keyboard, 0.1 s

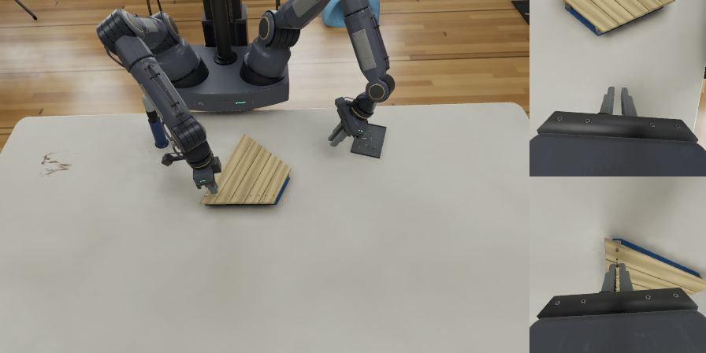R -182 940 730, 15 99 1, -10 0 100, 6. L 182 933 902, -50 86 -5, -19 -6 98, 12. Base. Camera 1011, -3 77 63, 100 4 0

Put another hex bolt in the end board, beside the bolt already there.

R> x6 L> d20 f1 w13 i1 l5
